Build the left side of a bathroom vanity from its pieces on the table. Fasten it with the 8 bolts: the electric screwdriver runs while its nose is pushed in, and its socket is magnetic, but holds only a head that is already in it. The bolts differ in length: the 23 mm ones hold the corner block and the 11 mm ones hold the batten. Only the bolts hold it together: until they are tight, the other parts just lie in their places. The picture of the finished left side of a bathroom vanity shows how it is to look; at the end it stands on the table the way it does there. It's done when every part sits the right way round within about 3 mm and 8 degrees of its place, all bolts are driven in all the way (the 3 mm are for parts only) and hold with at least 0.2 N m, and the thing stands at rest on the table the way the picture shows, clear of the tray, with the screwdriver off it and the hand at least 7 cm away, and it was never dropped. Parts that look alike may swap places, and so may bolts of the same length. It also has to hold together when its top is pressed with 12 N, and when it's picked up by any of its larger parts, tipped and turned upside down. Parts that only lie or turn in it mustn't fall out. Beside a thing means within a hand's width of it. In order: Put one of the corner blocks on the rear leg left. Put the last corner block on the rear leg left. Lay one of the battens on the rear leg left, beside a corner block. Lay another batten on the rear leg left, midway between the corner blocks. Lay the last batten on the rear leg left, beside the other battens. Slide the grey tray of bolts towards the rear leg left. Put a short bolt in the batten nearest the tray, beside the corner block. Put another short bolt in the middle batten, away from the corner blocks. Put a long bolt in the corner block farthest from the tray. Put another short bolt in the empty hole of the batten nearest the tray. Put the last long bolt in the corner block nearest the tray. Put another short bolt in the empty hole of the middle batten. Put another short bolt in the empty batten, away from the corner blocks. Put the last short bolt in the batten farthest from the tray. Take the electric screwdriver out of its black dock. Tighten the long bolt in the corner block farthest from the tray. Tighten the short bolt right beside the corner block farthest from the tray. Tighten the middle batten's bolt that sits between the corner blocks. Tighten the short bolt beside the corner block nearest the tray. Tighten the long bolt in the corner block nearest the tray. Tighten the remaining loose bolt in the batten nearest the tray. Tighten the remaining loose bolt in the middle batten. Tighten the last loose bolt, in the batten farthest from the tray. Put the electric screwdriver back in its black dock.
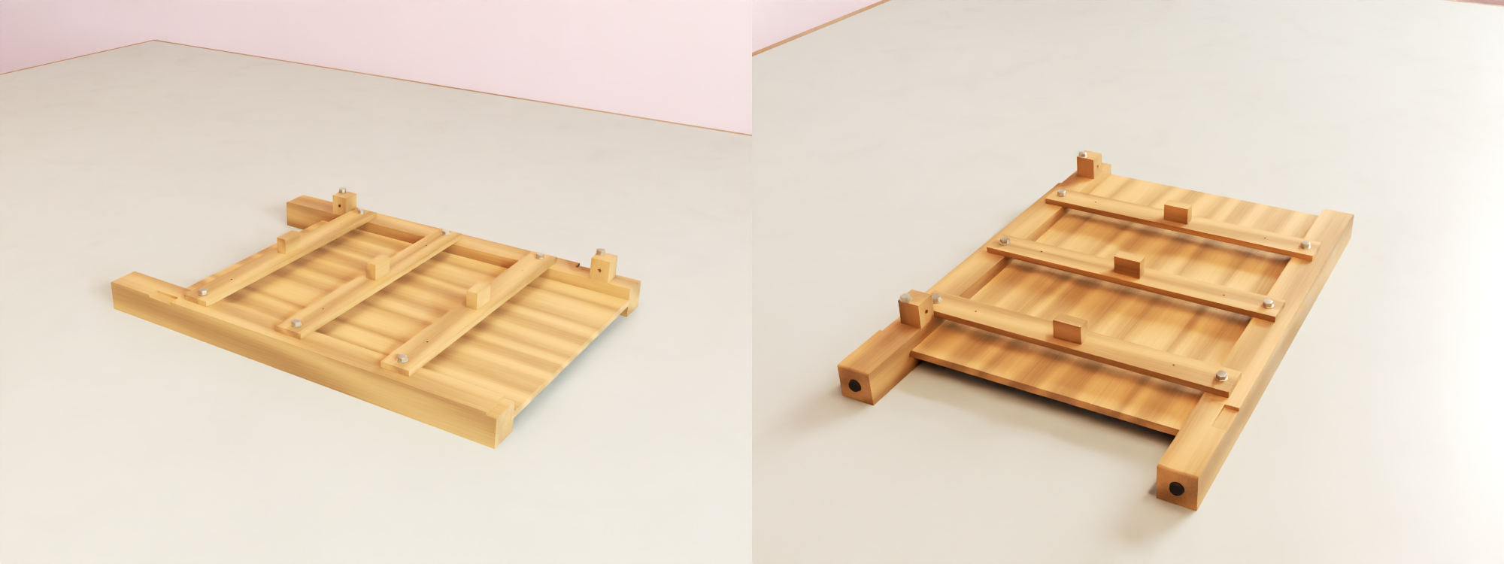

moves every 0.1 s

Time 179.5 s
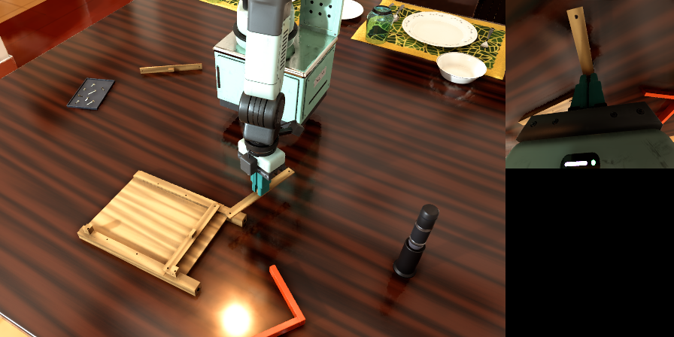C545 R499685418500600500569500428007e505548440

R448499486500489500500
R447499486500489501500
R447499486500489501500
R448500487500490500500
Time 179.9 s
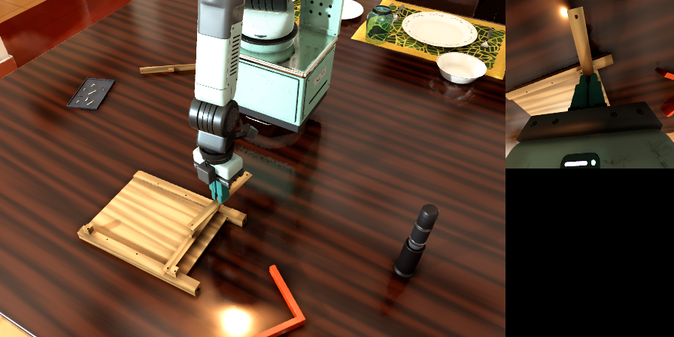C545 R477685412500600500580500440007e489551440

R448501487500490500500
R450502486500491500500
R453506487500493500500
R458510490499495500500
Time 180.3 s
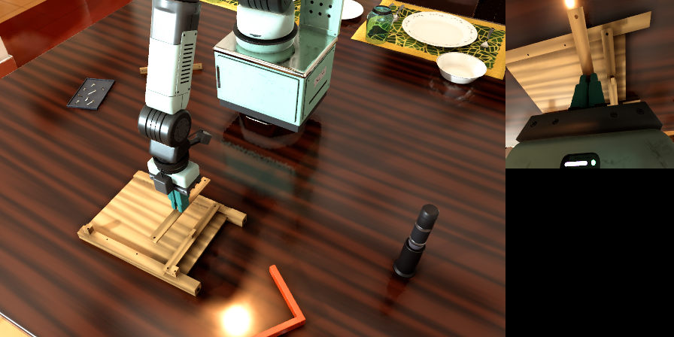C545 R456686406500600501587500450007e474556441

R470514493499497501500
R482515496
R493512498
R498508499500500500500
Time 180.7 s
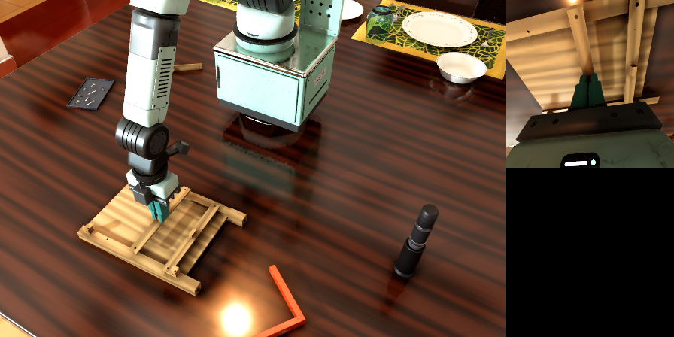C545 R447692404499600500588500453007e468562440

R501506500
R501504500
hold
hold
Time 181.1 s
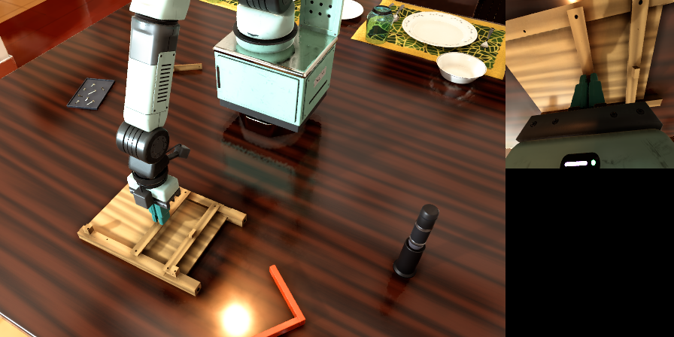C545 R447693404500600500588500453007e468564439

hold
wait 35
R499502499
R499503499
R500503499
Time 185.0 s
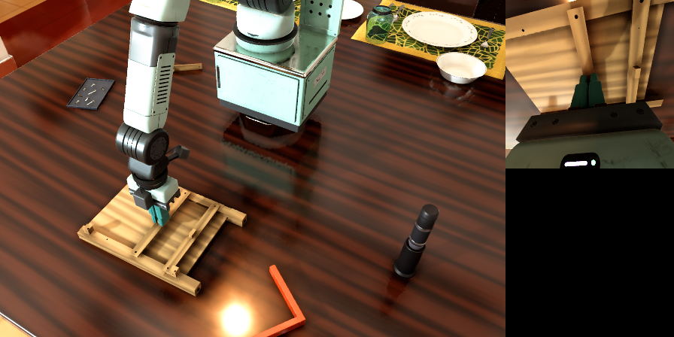C545 R447694404500600500588500453007e468565439

R500503500
hold
R500502500
hold
hold
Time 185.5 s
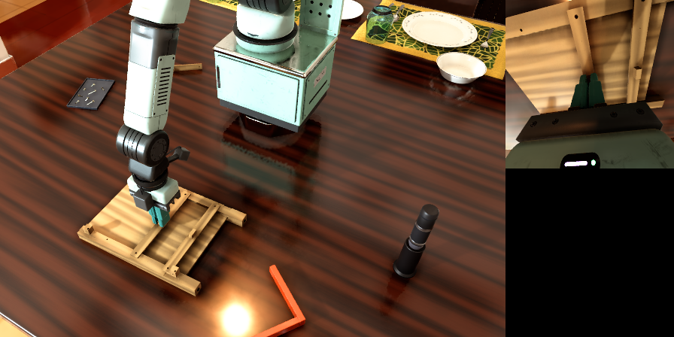C545 R447695404500600500588500453007e467565439

hold
hold
hold
hold
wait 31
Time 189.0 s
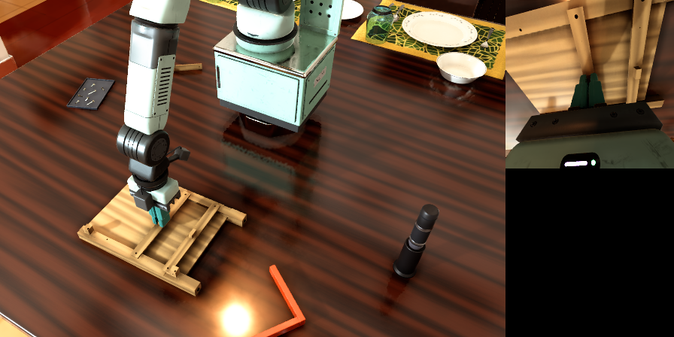C545 R447695404499600500588500453007e467565439

hold
hold
hold
hold
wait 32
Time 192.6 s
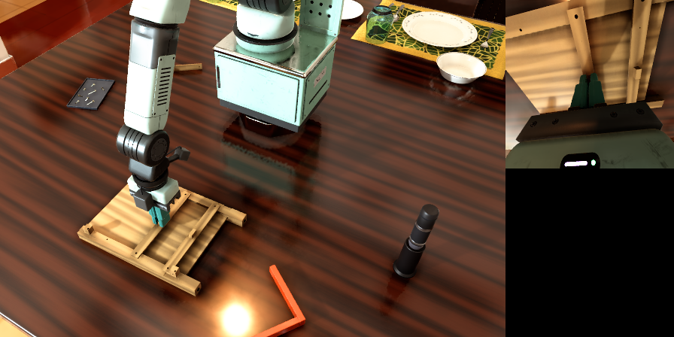C545 R447695404500600500588500453007e467565439

hold
hold
hold
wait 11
R500501500501500500514
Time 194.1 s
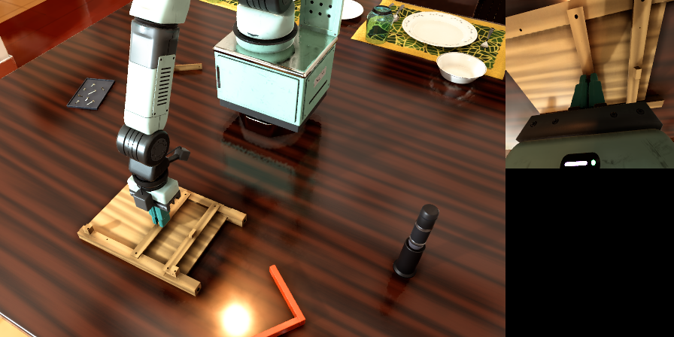C545 R447695404499600500588500453007e467565439

R500501500501500500509
hold
hold
R500499500
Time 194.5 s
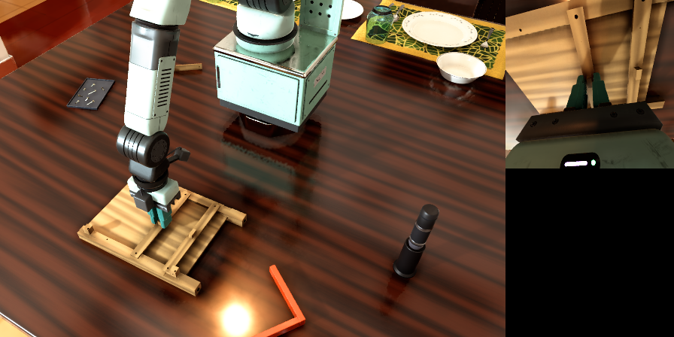C545 R447695404500600501588501453016e468566438

R500495500
R500489501
R499482509499501500500
R497476520499503501500
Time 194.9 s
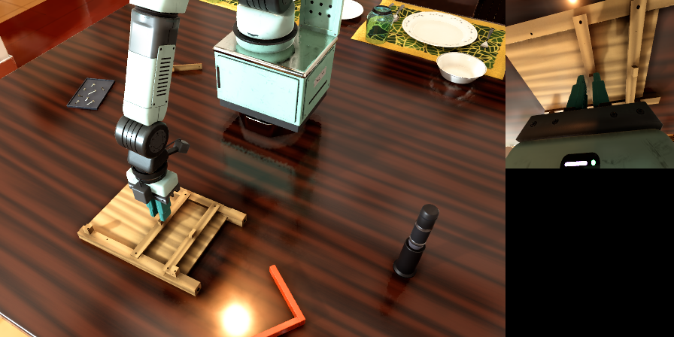C545 R447690406499600500588500452016e468562441

R495479533499508501500
R493487546498514501500
R492495553498520502500
R492498555497524503512
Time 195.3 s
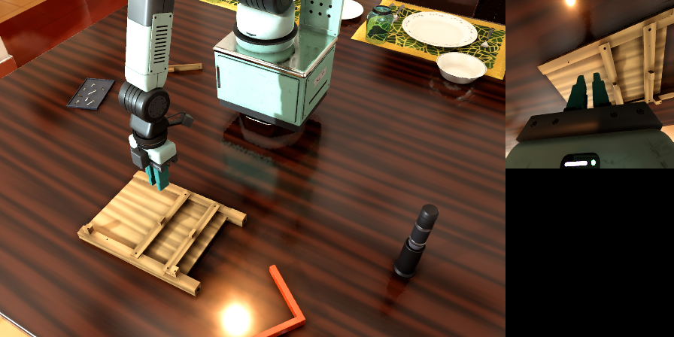C545 R444685425496600497575501433016e466551449

R491500555497528503500
R490501554497529503500
R488501553498528504500
R487501555498528504500
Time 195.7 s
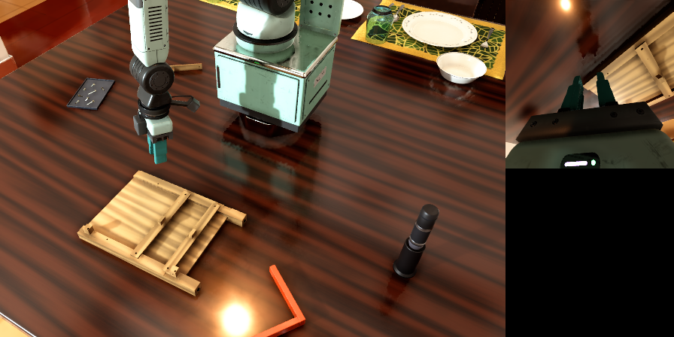C545 R439685448490599496541501409028e460547459

R486501555498528505500
R485501553499528505500
R483501553500529505500
R483501553500529505500
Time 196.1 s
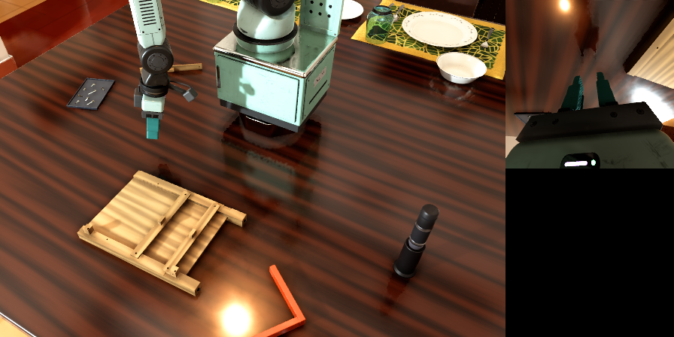C545 R433685471482598500501500400028e450546470

R485501554501528505500
R487501555501528505500
R489501554501528505500
R491501553502528504500
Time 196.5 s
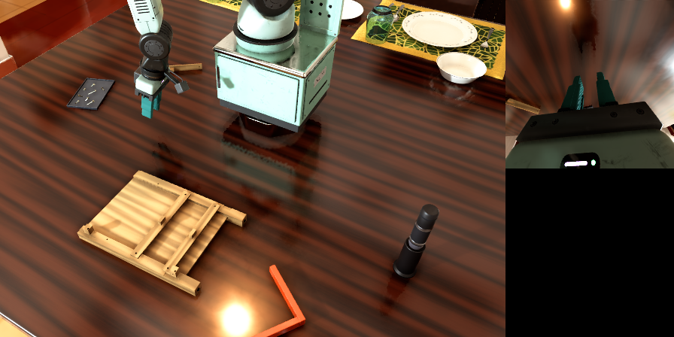C545 R428686491477597508466500406028e442547482

R493501555503529504500
R496501555503529504500
R499501556503529504500
R501500555504528504500
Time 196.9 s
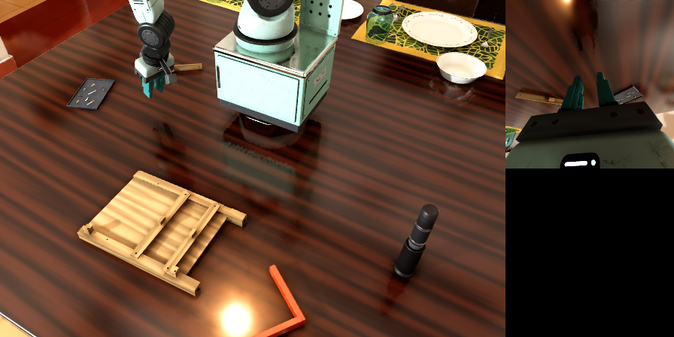C545 R426686517478595523427500432028e437549494

R505500555504527503500
R508501557505528503500
R510502557505528502500
R510503556504526502500
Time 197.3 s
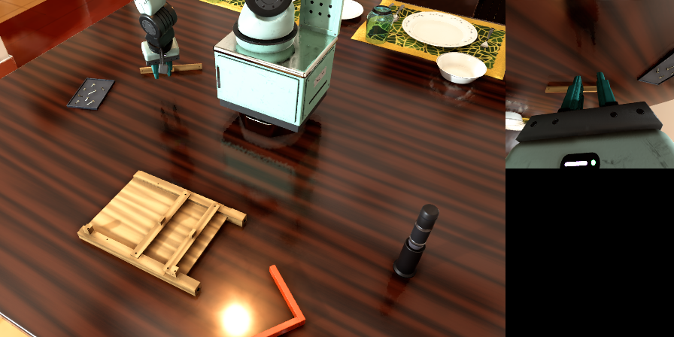C545 R430687541487592536406500467028e433552504

R508506553504521501500
R505510549503516501500
R502513536502510501500
R501516523501505500500
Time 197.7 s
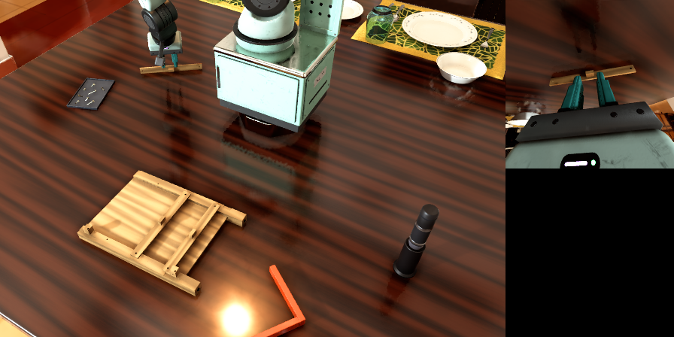C545 R432690558494591541401499487028e429557517

R499515510
R499510503
R499506500e497506505
R499504499
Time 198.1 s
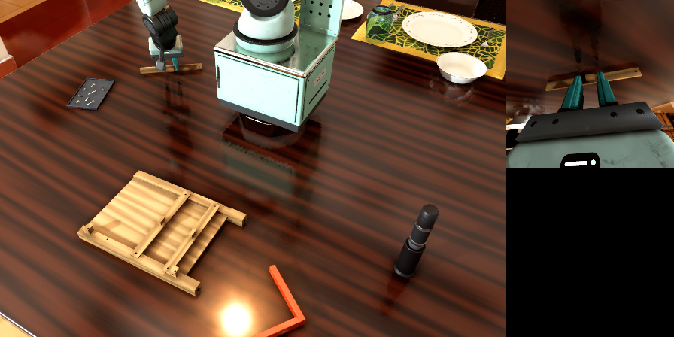C545 R431695561495591542401500488028e426562521

R500503500
hold
hold
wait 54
R500502500
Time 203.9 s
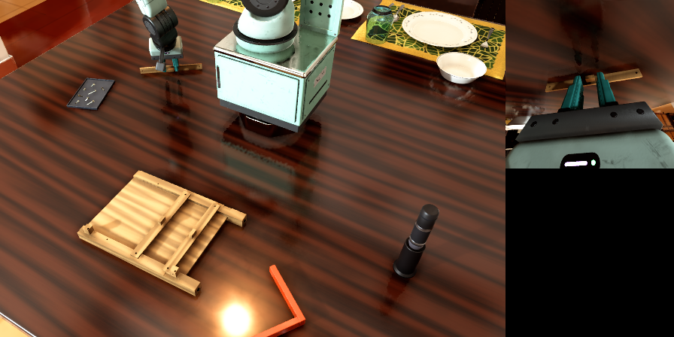C545 R431696560495591542401500488028e426563521

R500504500
R499506501
R499507502
R500507503
